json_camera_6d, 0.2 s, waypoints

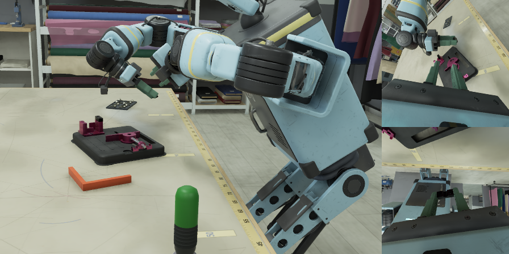R -127 -108 1511, 77 58 27, -30 -5 95, 38. L -91 -142 1314, -42 21 88, 65 75 13, 29. Base. Camera 488, 4 -96 -28
{"right": {"position": [-0.127, -0.108, 1.511], "rotation": [-0.564, 0.814, -0.139, -0.302, -0.047, 0.952], "gripper": 0.038}, "left": {"position": [-0.091, -0.142, 1.314], "rotation": [0.630, -0.630, 0.454, 0.652, 0.747, 0.130], "gripper": 0.029}, "base": [0.000, 0.000, 0.000]}

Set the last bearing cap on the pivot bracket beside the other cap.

{"right": {"position": [-0.128, -0.113, 1.467], "rotation": [-0.524, 0.852, 0.011, -0.146, -0.102, 0.984], "gripper": 0.029}, "left": {"position": [-0.091, -0.142, 1.314], "rotation": [0.631, -0.629, 0.454, 0.652, 0.747, 0.131], "gripper": 0.029}, "base": [0.000, 0.000, 0.000]}
